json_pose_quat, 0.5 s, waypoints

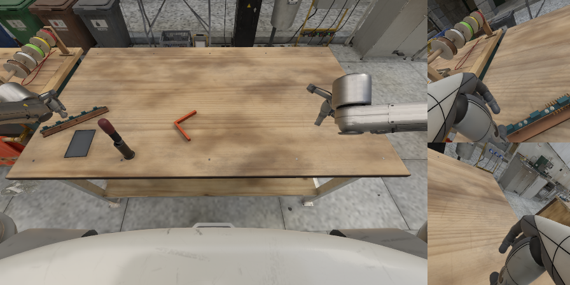R 541 -401 192, 0 0 -100, 71 -70 0, 21, tips 15 25 122, 17 77 123, 7 47 80, -11 44 71. L 673 703 75, 7 -9 -99, -81 -59 0, 11, tips 17 -32 122, 18 -70 124, 7 -47 80, -11 -43 71. Base. Head 0 58. Camera 124 1 691, 53 0 -85, 0 -100 0
{"right": {"position": [0.541, -0.401, 0.192], "rotation": [0.001, -0.922, -0.387, 0.000], "gripper": 0.021, "thumb": [0.015, 0.025, 0.122], "index": [0.017, 0.077, 0.123], "middle": [0.007, 0.047, 0.080], "ring": [-0.011, 0.044, 0.071]}, "left": {"position": [0.673, 0.703, 0.075], "rotation": [0.023, 0.890, -0.452, 0.049], "gripper": 0.011, "thumb": [0.017, -0.032, 0.122], "index": [0.018, -0.070, 0.124], "middle": [0.007, -0.047, 0.080], "ring": [-0.011, -0.043, 0.071]}, "base": [0.000, 0.000, 0.000], "head": [0.000, 1.013]}

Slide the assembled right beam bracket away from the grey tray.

{"right": {"middle": [0.007, 0.047, 0.079]}, "left": {"position": [0.655, 0.709, 0.093], "gripper": 0.025, "thumb": [0.015, -0.021, 0.122], "index": [0.016, -0.081, 0.124], "middle": [0.006, -0.047, 0.080], "ring": [-0.011, -0.044, 0.071]}}
